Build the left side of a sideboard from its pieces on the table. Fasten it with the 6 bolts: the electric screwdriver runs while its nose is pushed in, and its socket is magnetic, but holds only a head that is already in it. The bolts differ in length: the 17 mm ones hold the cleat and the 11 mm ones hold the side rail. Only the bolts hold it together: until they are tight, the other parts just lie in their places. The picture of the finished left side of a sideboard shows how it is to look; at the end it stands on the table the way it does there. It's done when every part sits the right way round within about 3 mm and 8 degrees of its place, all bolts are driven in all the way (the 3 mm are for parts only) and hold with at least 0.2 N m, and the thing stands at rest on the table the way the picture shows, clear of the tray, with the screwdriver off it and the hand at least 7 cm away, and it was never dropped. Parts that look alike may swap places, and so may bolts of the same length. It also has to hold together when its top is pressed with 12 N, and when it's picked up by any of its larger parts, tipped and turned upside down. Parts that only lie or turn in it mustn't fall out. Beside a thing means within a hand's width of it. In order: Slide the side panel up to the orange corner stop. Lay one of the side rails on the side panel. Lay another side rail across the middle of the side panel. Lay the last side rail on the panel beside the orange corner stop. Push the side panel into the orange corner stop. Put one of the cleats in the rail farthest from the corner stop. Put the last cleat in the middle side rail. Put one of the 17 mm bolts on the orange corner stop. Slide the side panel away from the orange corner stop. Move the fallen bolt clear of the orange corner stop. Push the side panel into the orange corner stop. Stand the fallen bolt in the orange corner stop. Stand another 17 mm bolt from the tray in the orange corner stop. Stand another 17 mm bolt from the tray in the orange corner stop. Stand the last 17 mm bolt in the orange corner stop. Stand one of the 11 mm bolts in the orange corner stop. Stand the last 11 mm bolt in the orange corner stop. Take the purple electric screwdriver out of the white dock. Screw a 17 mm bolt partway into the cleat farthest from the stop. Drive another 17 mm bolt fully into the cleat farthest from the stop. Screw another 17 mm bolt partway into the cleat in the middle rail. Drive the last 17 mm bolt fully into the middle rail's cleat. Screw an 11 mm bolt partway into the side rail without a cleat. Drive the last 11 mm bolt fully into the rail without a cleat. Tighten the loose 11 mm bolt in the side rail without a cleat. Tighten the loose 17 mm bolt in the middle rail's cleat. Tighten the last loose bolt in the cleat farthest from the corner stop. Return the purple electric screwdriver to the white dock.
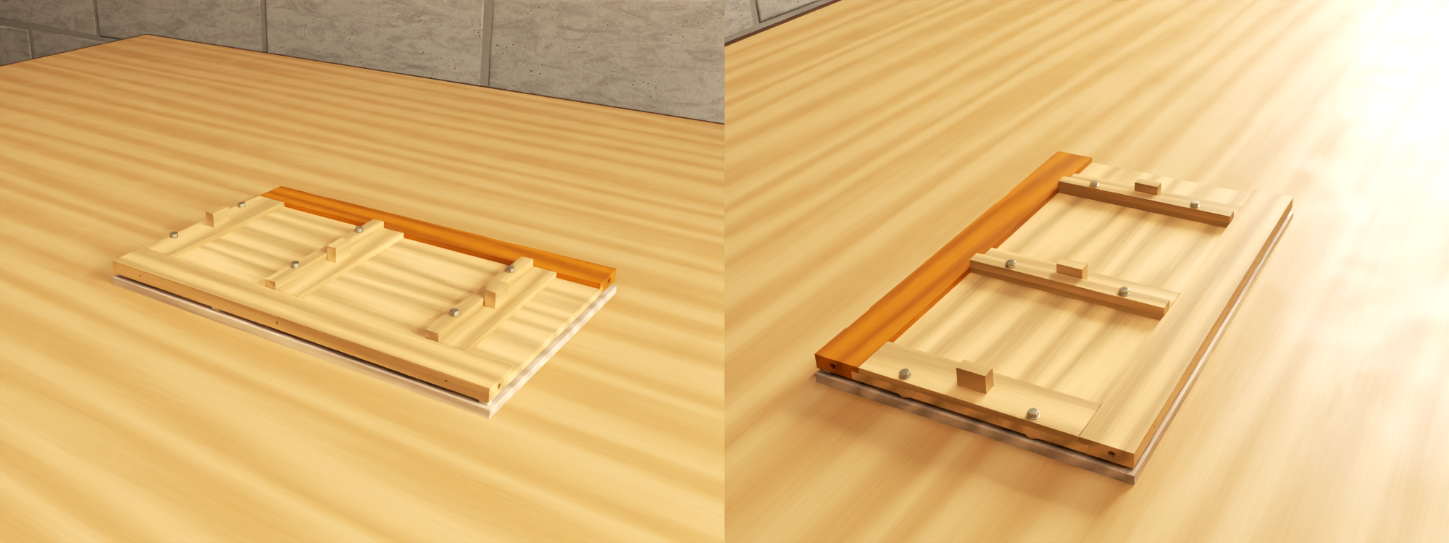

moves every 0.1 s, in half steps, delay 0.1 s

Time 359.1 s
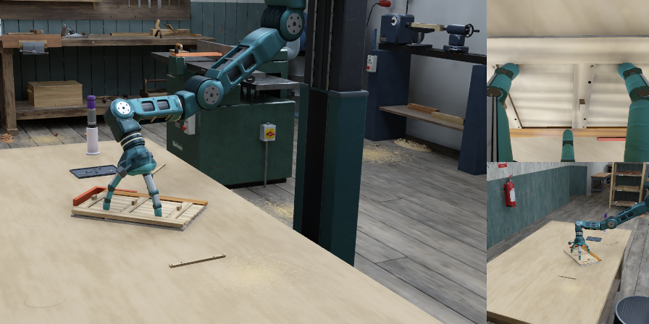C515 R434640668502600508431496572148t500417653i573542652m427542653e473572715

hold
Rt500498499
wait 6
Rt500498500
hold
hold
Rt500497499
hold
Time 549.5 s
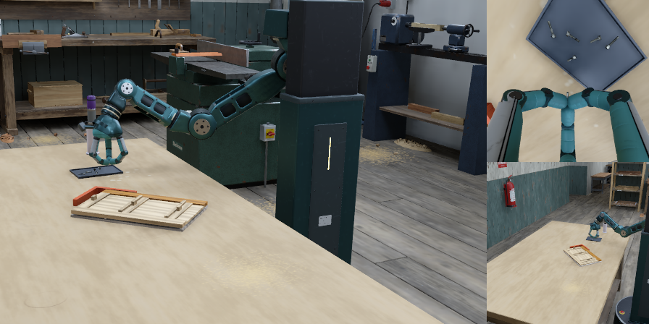C515 R398638752505600496575499567001t500490635i507504635m492505634e469606774

R523492395489496489500i495498496m503500499
R525488395489498489500i495498496m503500499
R529486398491498488500i495498496m503500499
R535482398491496488500i495498496m503500499
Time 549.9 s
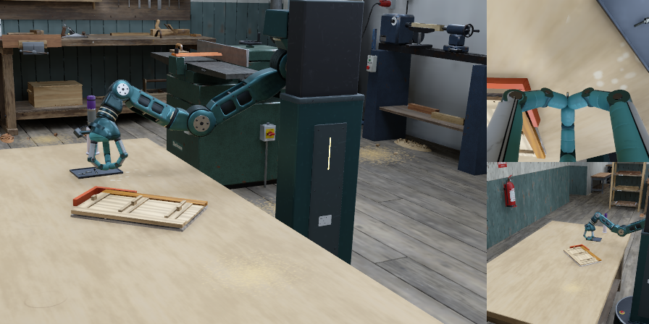C515 R403636729513598488573498569001t500490635i507504635m492505634e468602765

R536482408491496488500i495498496m503500499
R530486422494498490500i495498496m503500499
R523490445496498492500i495498496m503500499
R516492463i495498496m503500499
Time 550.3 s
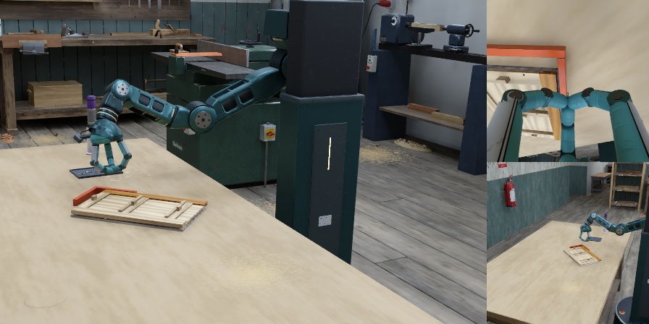C515 R410633710522596484571496570001t500490635i507504635m492505634e468597755

R509496482i495498496m503500499
R504500494498500500500i495498496m503500499
Ri495498496m503500499
Ri495498496m503500499
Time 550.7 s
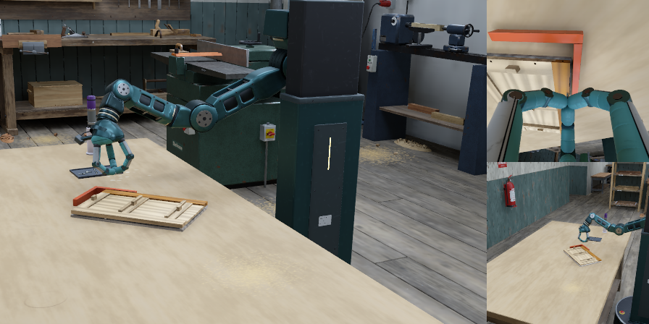C515 R413632705523596483570496571001t500490635i507504635m492505634e469596753

Ri495498496m503500499
Ri495498496m503500499
Ri495498496m503500499
Ri495498496m503500499
Ri495498496m503500499
Ri495498496m503500499
Ri495498496m503500499
Ri495498496m503500499
Ri495498496m503500499
Ri495498496m503500499
Ri495498496m503500499
Ri495498496m503500499
Ri495498496m503500499
Ri495498496m503500499
Ri495498496m503500499
Ri495498496m503500499
Ri495498496m503500499
Ri495498496m503500499
Ri495498496m503500499
Ri495498496m503500499
Ri495498496m503500499
Ri495498496m503500499
Ri495498496m503500499
Ri495498496m503500499
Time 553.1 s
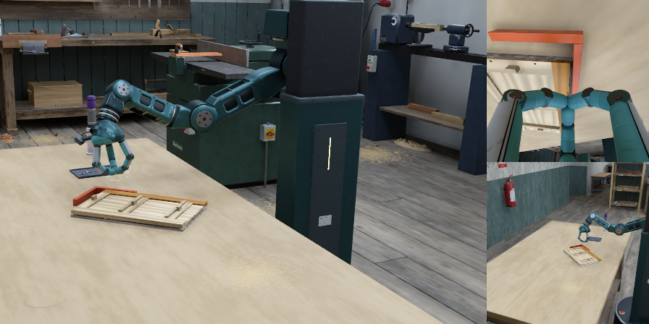C515 R413632705523596482570496571001t500490636i507504635m492505635e469596753

Ri495498496m503500499
Ri495498496m503500499
Ri495498496m503500499
Ri495498496m503500499
Ri495498496m503500499
Ri495498496m503500499
Ri494498496m503500499
Rm503500499
Ri494498495m503500498
Ri495498495m503500498
Ri495498495m503500499
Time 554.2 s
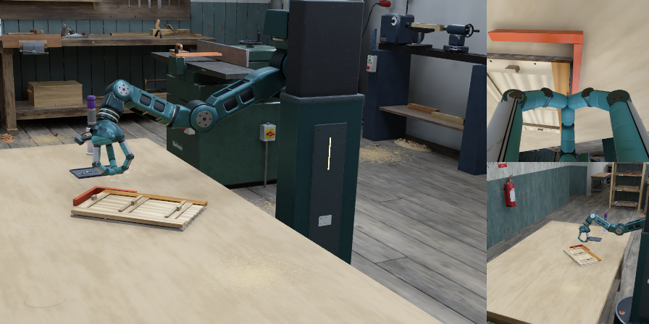C515 R413632705523596482570496571001t500490636i507504635m492505635e469596753

Rm503500499
Rm503500499
Rm503500499
Rm503500499
Rm503500499
Rm503500499
Rm503501499
Rm503501499
Rm503501499
Rm503501499
Rm503501499
Rm503501499
Rm503501499
Rm503501499
Rm503501499
Rm503501499
Ri495498495m503501499
Ri495498495m503501499
R492510502m503501499
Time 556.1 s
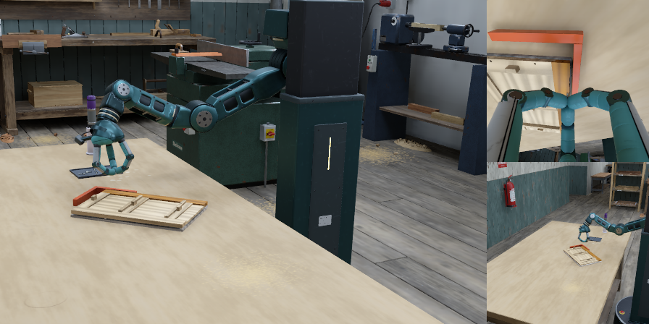C515 R413632705523596482570496571001t500490636i507504635m492505635e469596753

R484522507m503501499
R475534511m503501499
R471540513m503501499
R476536509500500500500m503501499
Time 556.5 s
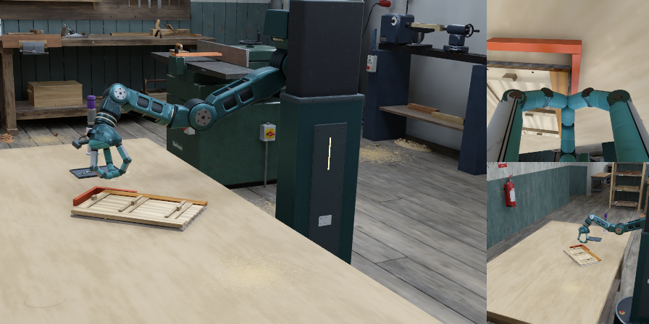C515 R410636706524596483570496571001t500490636i507504635m492505634e467595754

R488530505m503501499
R496520500m503501499
R500512500m503501499
R500504500m503501499
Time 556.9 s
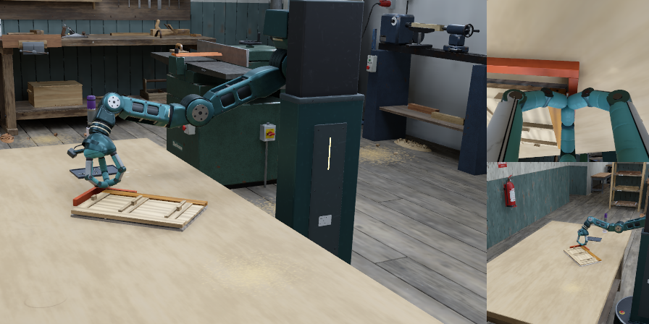C515 R406642707524596483570495571001t500490636i507504635m492505634e466592755

Rm503501499
R500500500m503501499
Rm503501499
Rm503501499
Rm503501499
Rm503501499
Rt500501500i495498496m503501499
Ri498499499m501500500
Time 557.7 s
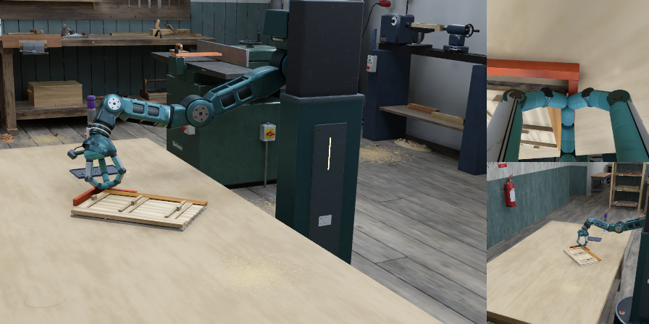C515 R406643707524596483570495571001t500490636i507504635m492505634e466593755

Rt500499500i501500500m499500500
Ri501501500
Rt500498500i502501500m498501500
Rt500497500i503502500m497502500
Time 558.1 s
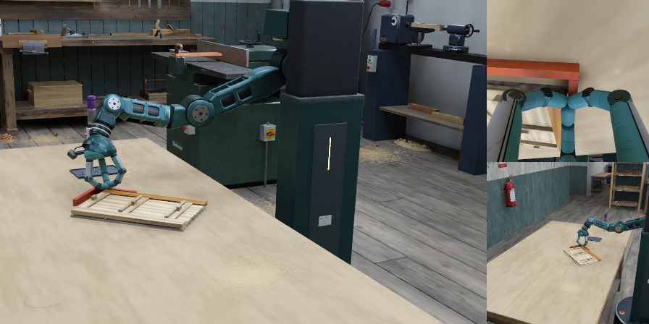C515 R406643707524596483570495571003t500489636i508504635m491505635e466593755

Rt500497500i503502500
Ri503502500
hold
Ri502501501
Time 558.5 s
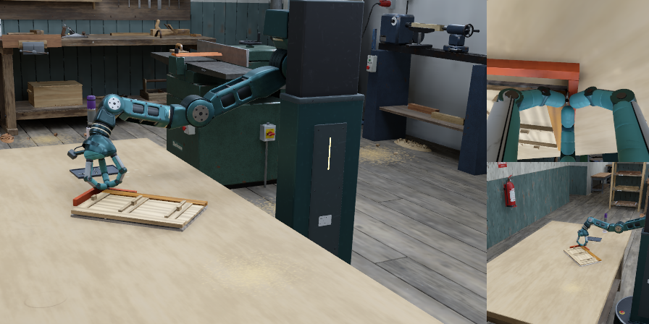C515 R406643707524596483570495571009t500486636i510506634m489506635e466593755

R500498500i502501501
R502490500
R506480500t500498500i503502501m499501500
R516466497i502501501m498501501
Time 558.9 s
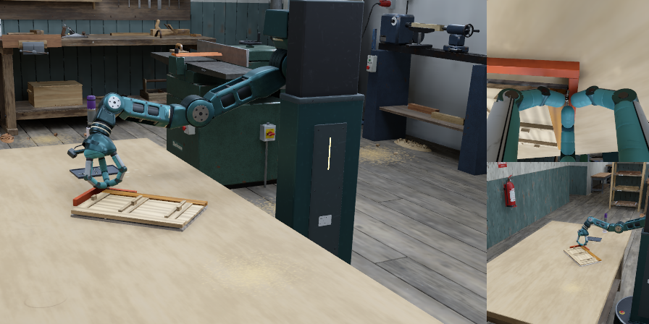C515 R407642707524596483570496571011t500486636i512507635m489507635e466593755

R524454495t500498501
R526456495t500498501i501501501m498501502
R522466495m498501501
R512480497
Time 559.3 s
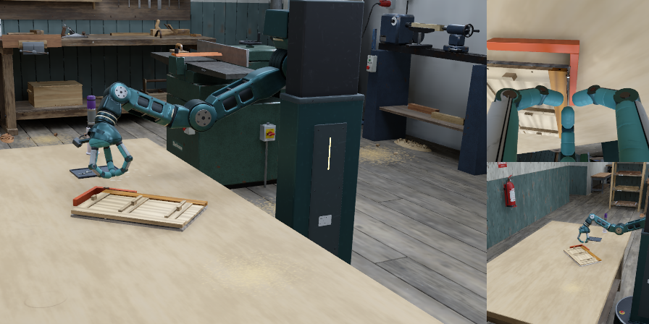C515 R411633706523596482570496571015t500484637i514508636m487508636e468596754

hold
hold
hold
hold
hold
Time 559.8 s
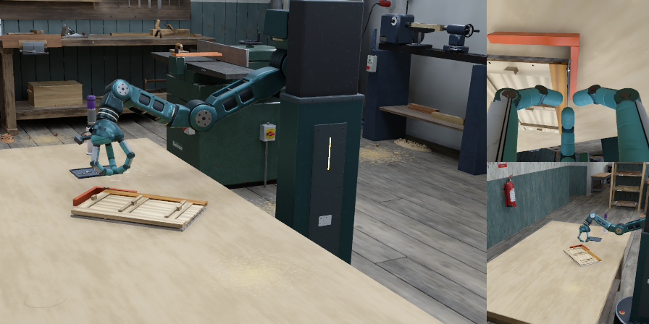C515 R412632706524596483570495571017t500483637i514508636m485508636e468596754

hold
hold
hold
hold
hold
hold
hold
R502500500
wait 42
R498502500t500499500i501501500m499500500
R490512502
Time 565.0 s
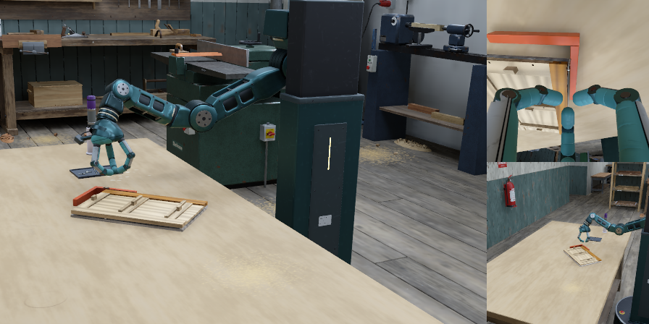C515 R412632706524596483570495571017t500483637i514508636m485508636e468596754

R482526503
R474540503
R470544503
R478538503500500500500
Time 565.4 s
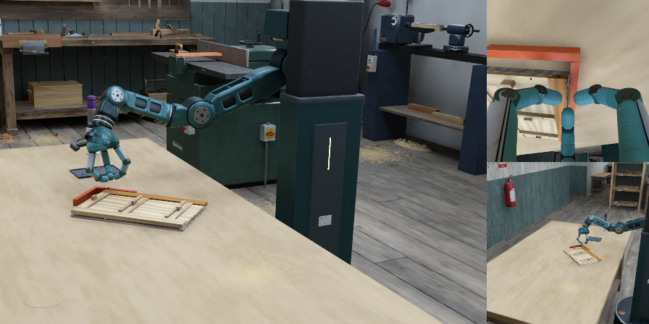C515 R408638707524596483570495571019t500482637i515509636m485509636e467594754

R490526500
R496514496
R498506492
R498504490
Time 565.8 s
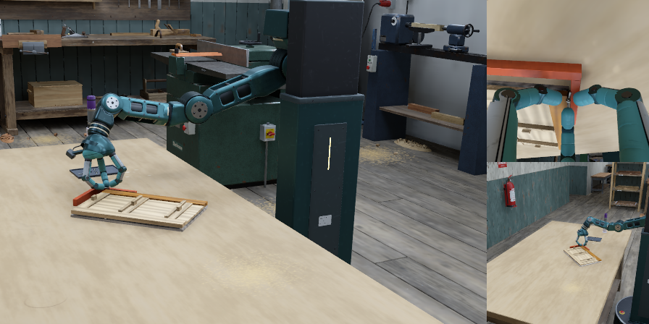C515 R406643706524596483570495571018t500482637i515509636m485509636e465590754

R498504492
R498502494i502501502
R500498496
R504490500
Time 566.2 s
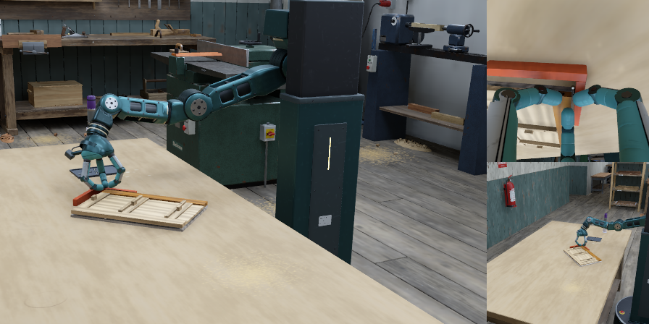C515 R405643705524596483570495571018t500482637i515509635m485509636e464588753

R510478502
R520462503i500500501
R528454503t500501500i499499500
R528458501
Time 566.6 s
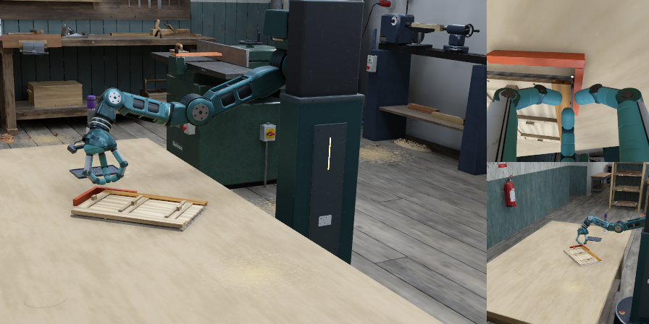C515 R408637705524596483570495571019t500482637i516509637m485509636e466591753

R520470499i499499499
R510484500
hold
hold
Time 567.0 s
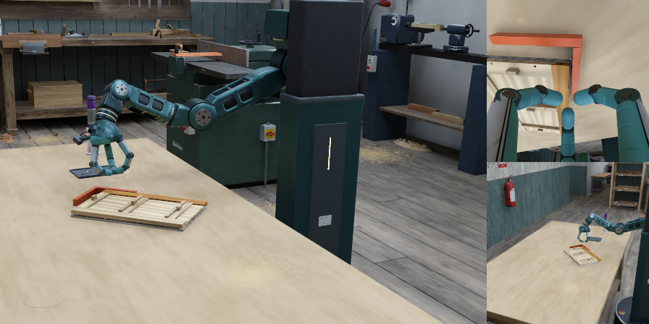C515 R411632705524596483570495571018t500483637i515509637m485509636e468595753

hold
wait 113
R500498500
hold
hold
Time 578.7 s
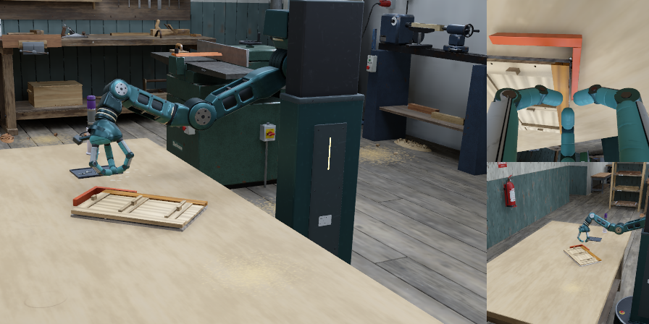C515 R411632705524596483570495571018t500483637i515509637m485509636e468595753

R500498500
hold
hold
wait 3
B497500500
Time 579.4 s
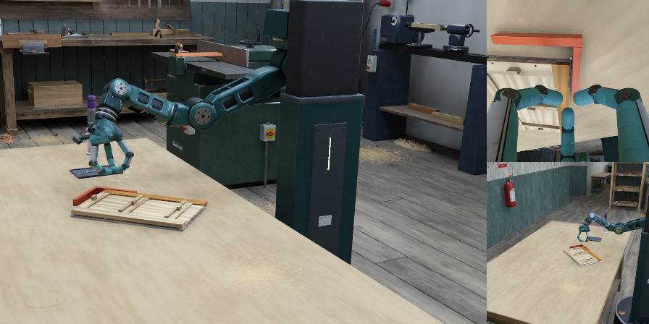C515 R411631705524596483570495571018t500483637i515509637m485509636e467594753

B486500500
R502500500 B474500500
B468500500
B475500500
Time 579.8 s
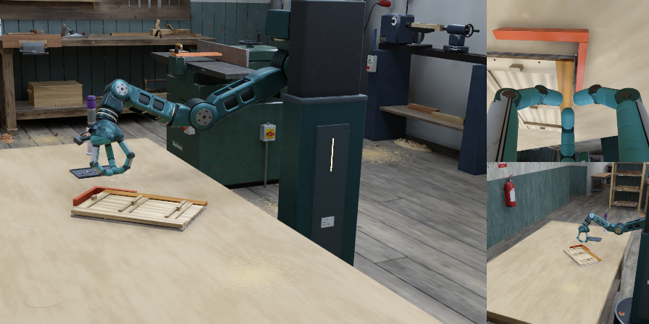C515 R413631701524595482570495571018t500483637i515509637m485509636e470594749

B489500503
R500500498500498500500 B499500514
R509500480498494500500 B502500531
R527500447500488500500 B501500549
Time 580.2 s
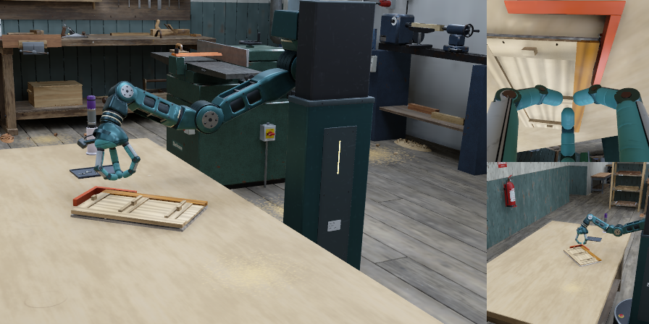C515 R418631692524596484569495572018t500483637i515509637m485509636e473594741

R540500428502486500500 B500500562
R539500436500486500500 B500500567
R526498465 B500500564
R506498494 B500500555
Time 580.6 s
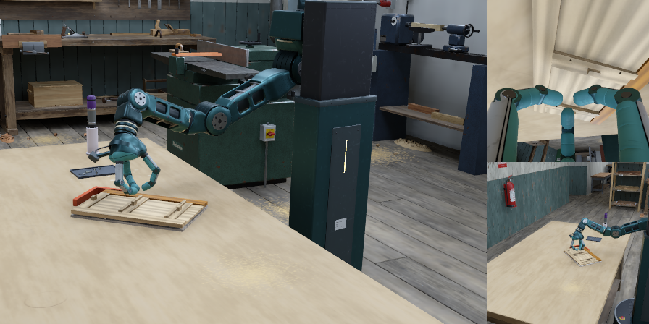C515 R438631660528596490548495587018t500483637i515509637m485509636e480592722

R487500517500504500500 B500500542
R470500534500508500500 B500500524
R454500548500512500500
R449498553500514500500
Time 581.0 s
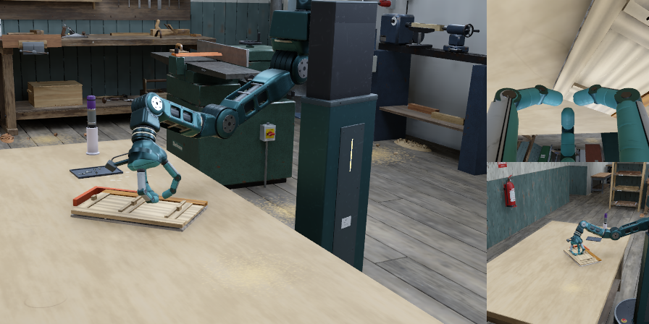C515 R450631648529596493538495592018t500483637i515509637m485509636e484592714

R460500544500512500500
R477500525
R492500508500502500500
hold
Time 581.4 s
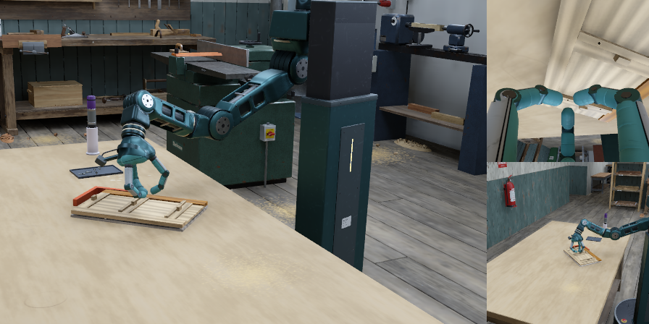C515 R441631657528596491545495589018t500483637i515509637m485509636e481595719

hold
hold
hold
hold
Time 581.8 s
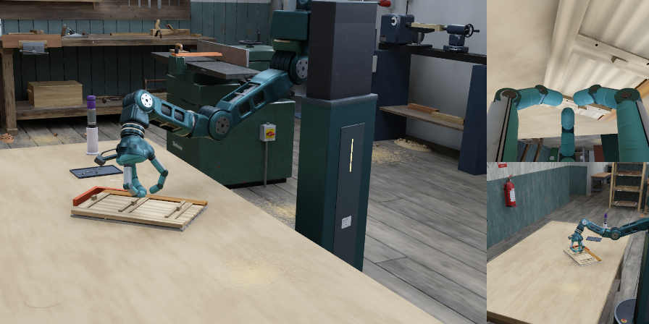C515 R441631657528596491546495589018t500483637i515509637m485509636e480595720

hold
Rt500499500
R498498502500498502500
R494496504502494506500t500498500i501501500m499501500
R488496507503488512500
R482498509505482518500
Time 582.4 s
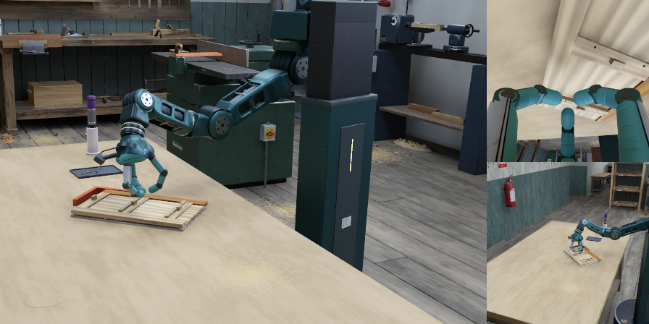C515 R440631658525596492543496590019t500482637i515509637m484509636e480594719

R475500513507476524500t500497500i503502500m497502500
R469500516507470528500t500499500i501501500m499501500
R465500516510466532500t500495500i504503500m496502500
R461500514510464534500t500499500i501501500m499501500
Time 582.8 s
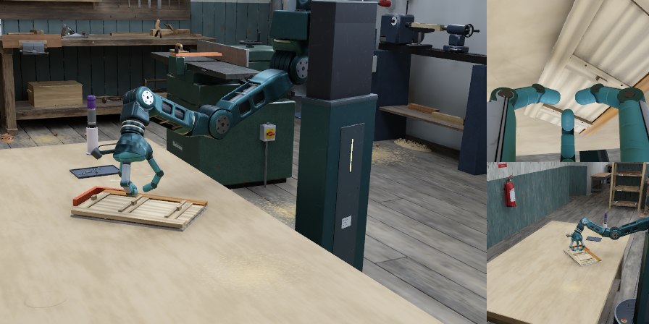C515 R434631661509600500526498597024t500479637i518510637m482510636e480594719

R458498510512462535500t500494500i505503500m495503500
R456496510512460537500t500499500i501501500m499501500
R456494508514458537500t500494500i505503500m495503500
R456492506516456539500t500499500i501500500m499500500
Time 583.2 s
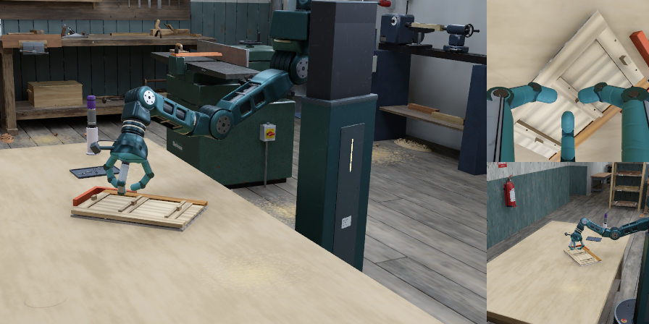C515 R424630663481598507499493600032t500475637i521512637m479512636e481594718

R456486502516452539500t500494500i505503500m495503500
R456482498516450541500t500500499i501500500m499500500
R456478492518450541500t500495500i505503500m495503500
R459478488520450541500t500497502i501500500m499500500
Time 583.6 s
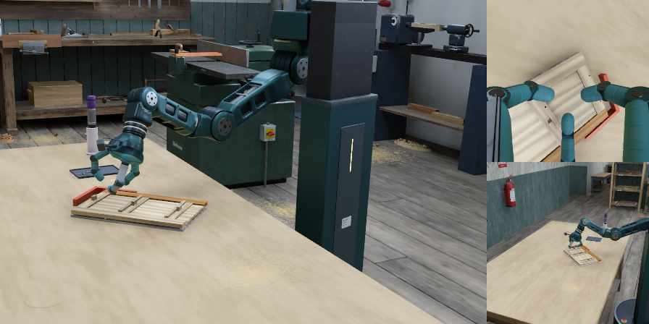C515 R414627663451587506470477593040t500471636i524514637m476514636e482595718

R463480484520448541500t500495502i505503503m495503503
R465484480520444543500t500496504i503502501m497502501
R471482475522444543500t500496505i507504508m493504508
R477480471524444541500t500495508i503502504m496502506
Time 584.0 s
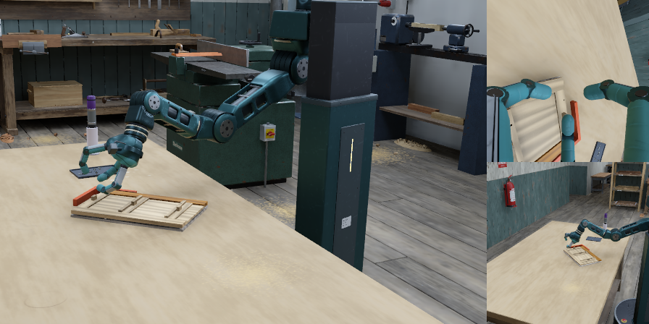C515 R405622659427568494449452571050t500466640i529517639m471517638e483596718

R484478467526444541500t500496505i506503508m494503508
R490478464526442541500t500495506i503501504m498501503
R496476464526442539500t500497503i504502506m496502505
R502474464528442539500i501500501m499500501
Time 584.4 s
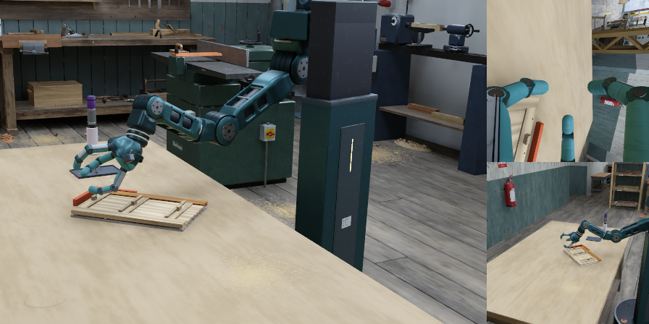C515 R402617651417548472445425537063t500460648i535520647m465520646e485598718

R510476461528442537500t500498502i503502505m497502505
R516478461528444537500t500498501i499500500m501500500
R520480463530444535500t500495504i504502504m496502504
R524484467532442534500t500498502i501501502m499501502
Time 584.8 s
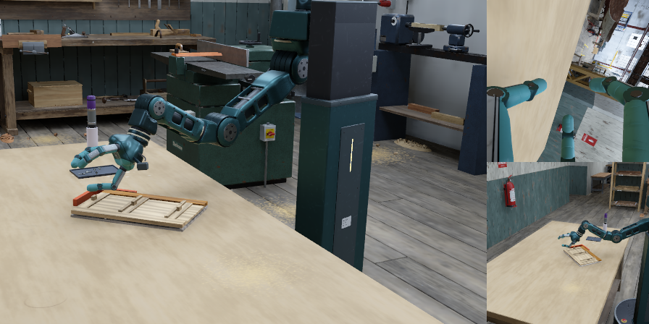C515 R404612643423534446460408499068t500457650i537521650m463521650e485599717

R529486471532442534500t500493502i506504502m494504503
R535490472534442532500t500500501i500500501m500500501
R539494476534444530500t500495500i505503500m495503500
R541498482534444530500t500499500i502501500m498501500
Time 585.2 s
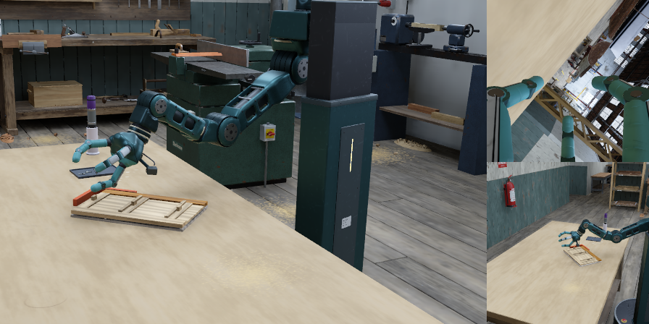C515 R411609636442533426491407466077t500453653i541523653m459524653e486599717

R543504488536442530500t500493500i507504500m494504500
R544508492538442530500t500499500i501501500m499501500
R542510498537442528500t500494500i505503500m495503500
R542514504537442526500t500498500i501501500m499501500
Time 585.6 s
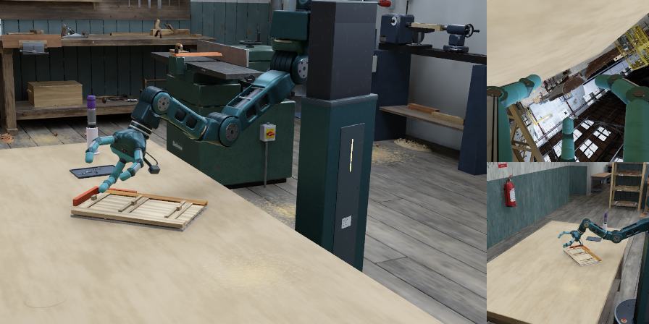C515 R421611633467544416529420447087t500448653i545526653m455526653e486598716

R539516514539444526500t500493500i506503500m494504500
R537518518539444526500t500498500i501501500m498501500
R535516526541444524500t500494500i506503500m494503500
R532514532541444524500t500498500i502501500m498501500
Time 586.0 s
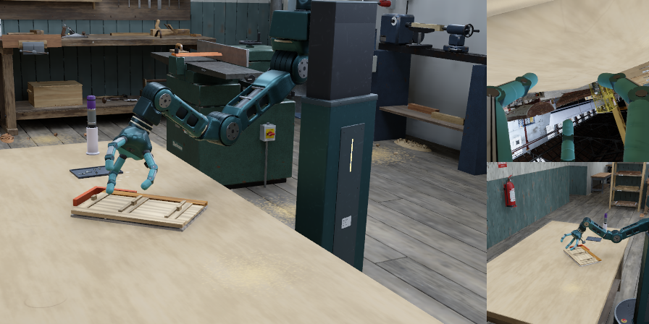C515 R430615636491563423564445447096t500443653i549528653m451528653e487598715

R528514537541444522500t500493500i506504500m494504500
R524514541543446520500t500498500i502501500m499501500
R518512543541450518500t500494500i506503500m494503500
R516510545539452518500t500490500i509505500m491505500
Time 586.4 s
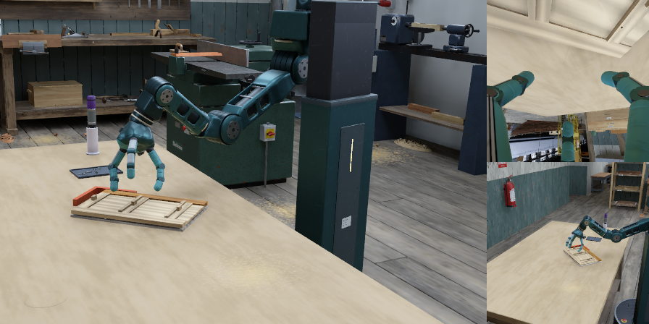C515 R436618645506583445589471465107t500438653i553531653m447531653e487596714

R510510548539454516500t500486500i513508500m487508500
R506510546537458514500t500486500i515509499m485509499
R502510544535460512500t500489500i512507499m488507499
R500510544533462510500t500493500
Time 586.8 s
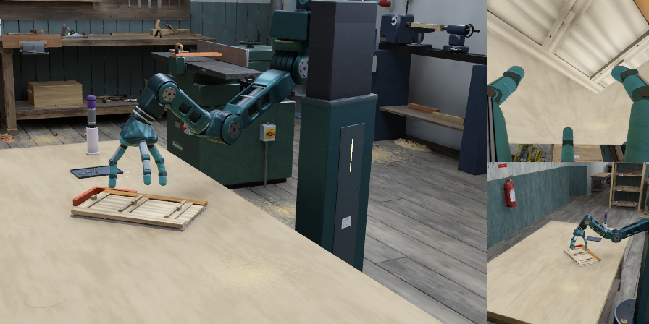C515 R438621655509596472599488490140t500422653i568539653m432539653e488596713

R498510542531466511500t500494499
R498508540531468511500t500497499
R496506536526472509500t500499500
R495502530522476507500
